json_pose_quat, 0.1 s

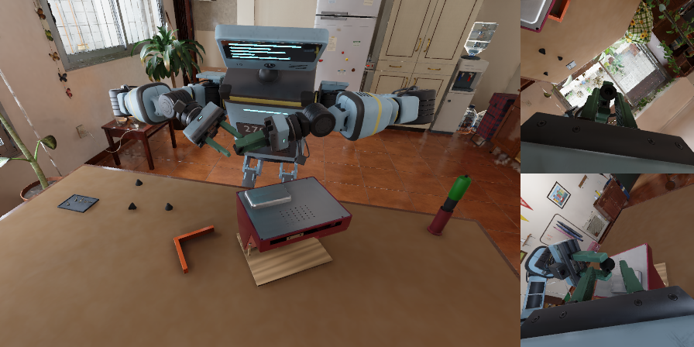R 539 -23 352, 37 88 -31, 67 -48 -56, 44. L 540 0 351, 36 -88 -30, 64 0 77, 28. Base. Camera 1099 147 649, -82 -14 -55, -19 98 3
{"right": {"position": [0.539, -0.023, 0.352], "rotation": [0.461, -0.780, -0.217, -0.363], "gripper": 0.044}, "left": {"position": [0.540, 0.000, 0.351], "rotation": [0.589, 0.702, 0.395, -0.072], "gripper": 0.028}, "base": [0.000, 0.000, 0.000]}

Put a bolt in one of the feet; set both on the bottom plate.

{"right": {"position": [0.529, -0.055, 0.360], "rotation": [0.457, -0.782, -0.221, -0.362]}, "left": {"position": [0.541, 0.000, 0.352], "rotation": [0.588, 0.719, 0.367, -0.050], "gripper": 0.000}}
